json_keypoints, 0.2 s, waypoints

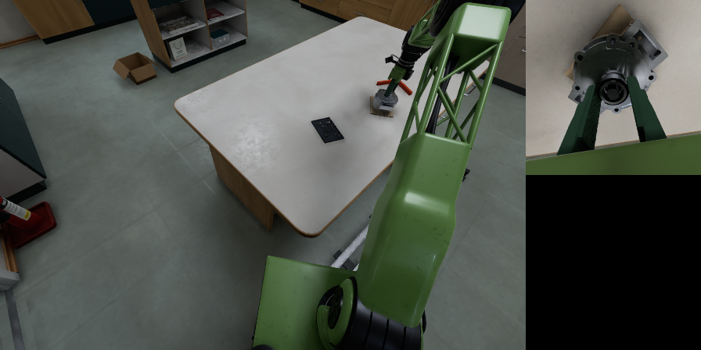R 1035 -230 80, 1 0 -100, 79 -61 0, 34. Base. Head 10 55. Camera 11 207 724, 57 10 -82, 17 -98 0
{"arm": {"points": [1034.3, -230.3, 199.8, 1013.6, -213.4, 79.7, 1056.5, -246.3, 79.9]}, "base": [0.0, 0.0, 0.000], "head": [0.174, 0.959]}

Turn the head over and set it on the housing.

{"arm": {"points": [1034.6, -231.3, 200.8, 1007.7, -209.7, 80.7, 1062.8, -252.0, 80.9]}, "base": [-0.1, 0.1, 0.000]}
